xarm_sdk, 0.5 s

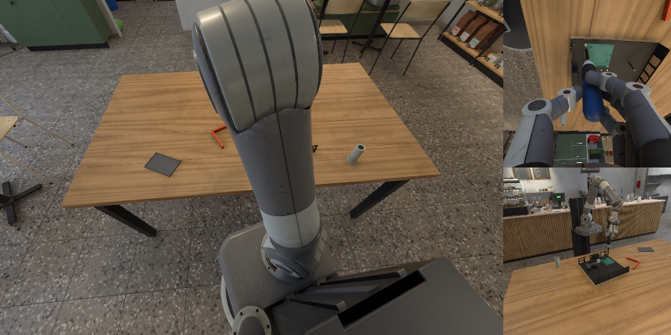R 525 -101 242, 2 -33 -94, 98 -16 8, 25, tips 0 -18 176, 30 5 173, 0 31 180, -30 6 174. Base. Head -22 57. Camera 5 130 781, 51 -20 -84, -37 -93 0
arm.set_servo_cartesian([525.3, -101.3, 241.7, 175.4, 18.6, 79.1])
arm.set_gripper_position(141)
arm.move_thumb(0.0, -17.8, 175.7)
arm.move_index(30.3, 5.3, 173.0)
arm.move_middle(0.0, 30.8, 179.7)
arm.move_ring(-30.3, 5.6, 173.8)
base.move(0.0, 0.0, 0.0)
head.move(-21.9, 56.9)

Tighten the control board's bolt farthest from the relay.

arm.set_servo_cartesian([524.9, -99.9, 234.5, 175.3, 18.4, 79.1])
arm.set_gripper_position(58)
arm.move_thumb(0.0, 0.6, 167.6)
arm.move_index(30.3, 5.2, 173.0)
arm.move_middle(0.0, -2.9, 167.2)
arm.move_ring(-30.3, 5.5, 174.1)
